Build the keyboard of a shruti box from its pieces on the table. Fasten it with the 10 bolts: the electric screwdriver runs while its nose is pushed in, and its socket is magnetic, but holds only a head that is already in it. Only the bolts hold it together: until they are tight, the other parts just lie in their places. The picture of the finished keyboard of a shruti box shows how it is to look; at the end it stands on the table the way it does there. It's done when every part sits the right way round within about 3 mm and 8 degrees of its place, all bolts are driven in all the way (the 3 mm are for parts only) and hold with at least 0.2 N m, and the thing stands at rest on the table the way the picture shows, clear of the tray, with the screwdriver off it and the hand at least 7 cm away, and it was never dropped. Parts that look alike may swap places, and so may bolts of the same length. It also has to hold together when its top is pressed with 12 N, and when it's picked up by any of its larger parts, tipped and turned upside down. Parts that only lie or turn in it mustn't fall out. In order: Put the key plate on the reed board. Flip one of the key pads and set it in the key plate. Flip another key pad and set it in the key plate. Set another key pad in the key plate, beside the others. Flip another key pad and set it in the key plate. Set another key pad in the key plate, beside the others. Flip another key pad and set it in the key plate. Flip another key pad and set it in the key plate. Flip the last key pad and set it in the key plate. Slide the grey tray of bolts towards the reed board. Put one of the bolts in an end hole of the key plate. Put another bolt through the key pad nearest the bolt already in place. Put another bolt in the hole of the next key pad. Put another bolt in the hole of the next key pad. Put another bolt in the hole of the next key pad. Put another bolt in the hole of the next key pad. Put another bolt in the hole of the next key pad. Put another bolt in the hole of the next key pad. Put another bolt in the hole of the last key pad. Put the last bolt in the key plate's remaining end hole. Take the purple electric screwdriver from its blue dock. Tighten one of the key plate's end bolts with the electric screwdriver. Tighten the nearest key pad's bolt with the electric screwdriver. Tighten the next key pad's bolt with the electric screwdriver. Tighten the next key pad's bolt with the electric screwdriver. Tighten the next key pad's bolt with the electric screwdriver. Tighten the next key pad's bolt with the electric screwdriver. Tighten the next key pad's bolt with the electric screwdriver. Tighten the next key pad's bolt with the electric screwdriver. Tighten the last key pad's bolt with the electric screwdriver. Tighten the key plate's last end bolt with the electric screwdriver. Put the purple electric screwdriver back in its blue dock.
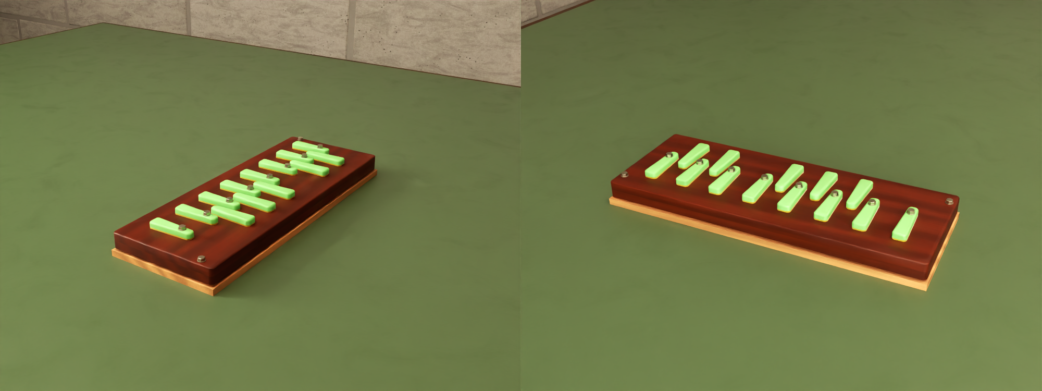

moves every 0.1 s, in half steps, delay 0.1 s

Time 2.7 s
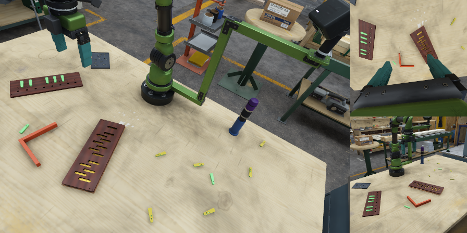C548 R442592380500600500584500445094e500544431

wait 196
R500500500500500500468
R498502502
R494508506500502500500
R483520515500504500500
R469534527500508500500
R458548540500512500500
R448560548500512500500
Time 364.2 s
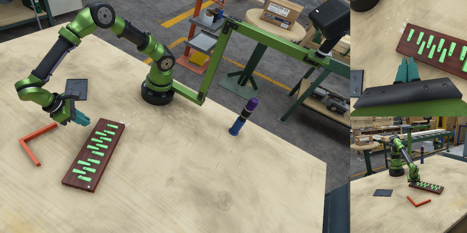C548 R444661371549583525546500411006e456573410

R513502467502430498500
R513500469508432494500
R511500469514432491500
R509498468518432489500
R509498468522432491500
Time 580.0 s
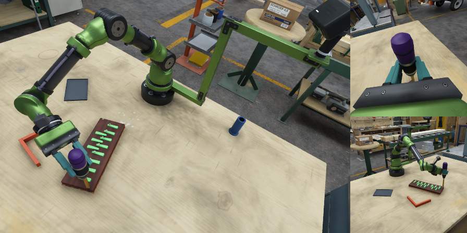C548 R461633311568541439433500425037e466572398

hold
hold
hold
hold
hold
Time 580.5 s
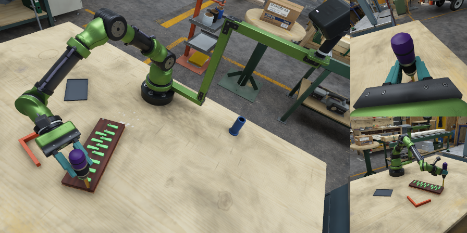C548 R461634311568541439433500425037e466572398

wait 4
R500498502
hold
hold
R502496500
hold
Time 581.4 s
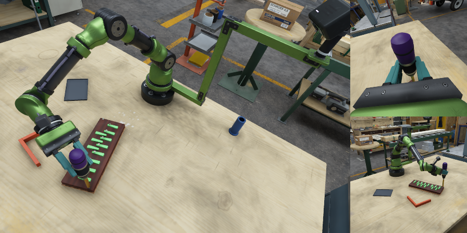C548 R461633311568541439433500425037e466572398

R500498500
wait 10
R500500500
R500502500
R500504500
R500504500
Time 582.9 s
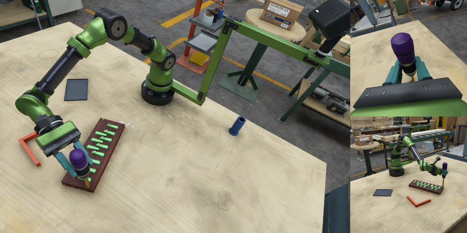C548 R461634311568541439433500425037e466572398

R500506500
R500506500
R500506498
hold
R500508500
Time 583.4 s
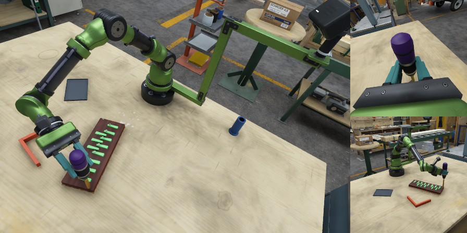C548 R461634311568540439433500425037e465572397

R502506500
hold
R502506500
R500508500
hold
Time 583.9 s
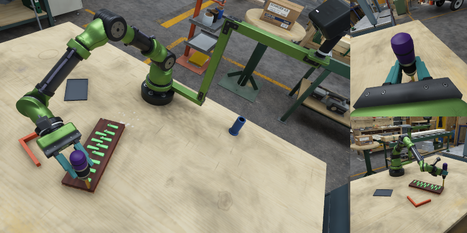C548 R461635311568541439433500425037e465572397

hold
hold
hold
hold
hold
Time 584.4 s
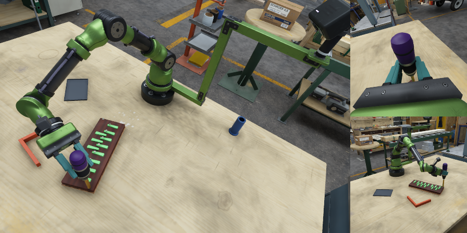C548 R461635311568541439433500425037e465573397

hold
hold
hold
hold
hold
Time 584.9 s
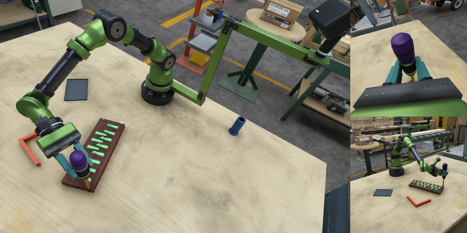C548 R461635311568541439433500425037e465573397

hold
hold
hold
hold
hold
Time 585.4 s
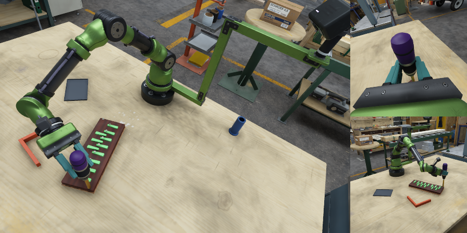C548 R461635311568541439433500425037e465573397

hold
R500506500
R500508500
R500508500
R500508500
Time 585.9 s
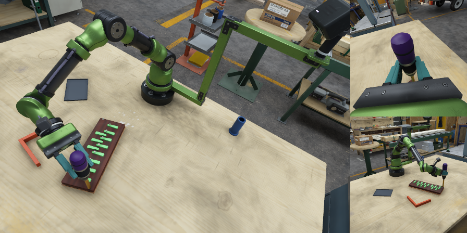C548 R461635311568540439433500425037e465573397

R500508500
R500510500
hold
hold
R500510500
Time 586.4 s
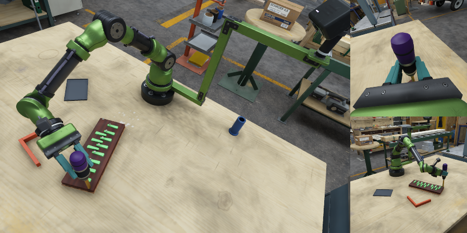C548 R461636311568540439433500425037e465573397

hold
hold
hold
R500510500
hold
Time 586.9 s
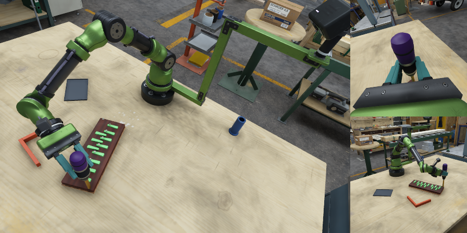C548 R461636311568540439433500425037e465573397

hold
hold
hold
hold
hold
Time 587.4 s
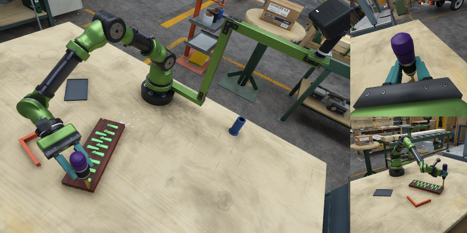C548 R461636311568540439433500425037e465573397

hold
R500510500
R500512500
R500514500
hold
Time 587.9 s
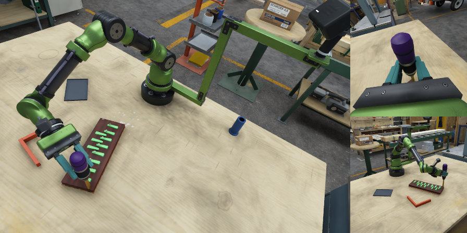C548 R461636311568540439433500425037e465573397

R502516500
hold
hold
hold
hold
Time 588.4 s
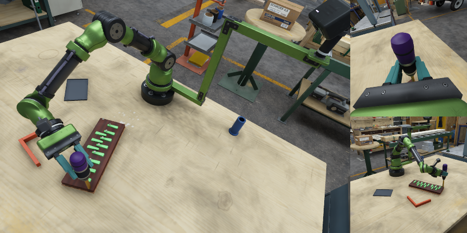C548 R461636311568540439433500425037e465573397

hold
hold
hold
hold
R500514500
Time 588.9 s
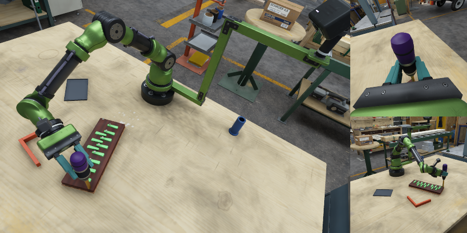C548 R461637311569540439434500425037e465574397

hold
R500516500
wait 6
R502518500
hold
R502516500
hold
hold
hold
